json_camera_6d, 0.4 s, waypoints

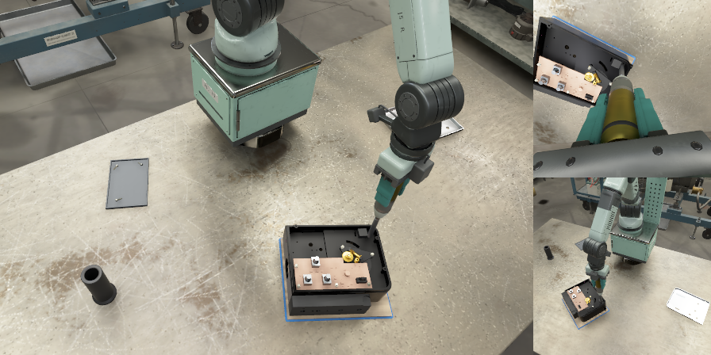R 237 29 765, -2 64 76, 76 -49 43, 33. Camera 829, 8 -60 -80
{"arm": {"position": [0.237, 0.029, 0.765], "rotation": [-0.649, -0.591, 0.480, 0.761, -0.486, 0.430], "gripper": 0.033}}

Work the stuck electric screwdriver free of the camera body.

{"arm": {"position": [0.237, 0.029, 0.764], "rotation": [-0.649, -0.589, 0.482, 0.761, -0.489, 0.427], "gripper": 0.000}}
